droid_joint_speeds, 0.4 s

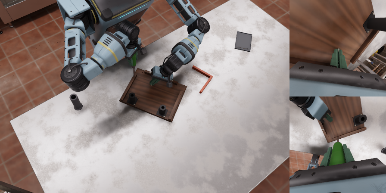R joints 117 35 -75 137 -85 100 -101, 332 -114 946, 5 3 -100, 40 -92 -1, 33. L joints 89 16 -73 94 -95 81 35, 422 -51 790, -28 -41 -87, -51 -70 49, 2. Torso joints 367. Base. Camera 986 -524 1961, -39 29 -88, 59 81 1

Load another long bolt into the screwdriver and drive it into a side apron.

[0.11, -0.04, -0.09, -0.12, 0.10, -0.03, -0.04, 1.00, 0.01, 0.00, 0.01, 0.01, 0.01, 0.01, 0.01, 1.00, -0.007, 0.000, 0.000, 0.000]
